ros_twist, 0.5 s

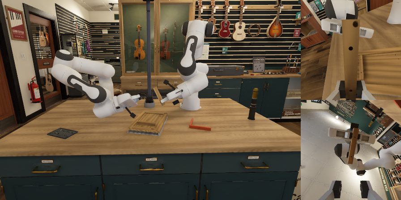R 480 -70 209, 0 94 34, -87 17 -47, 32. L 504 75 192, 0 -89 -46, -94 16 -30, 15. Camera 1476 -19 463, -97 2 -26, 2 100 -1

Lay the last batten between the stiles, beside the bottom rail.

right_twist: {linear: {x: 0.000, y: 0.000, z: 0.000}, angular: {x: 0.00, y: 0.00, z: 0.00}}
right_gripper: {position: 0.032}
left_twist: {linear: {x: -0.005, y: -0.115, z: 0.019}, angular: {x: -0.21, y: -0.29, z: -0.13}}
left_gripper: {position: 0.000}
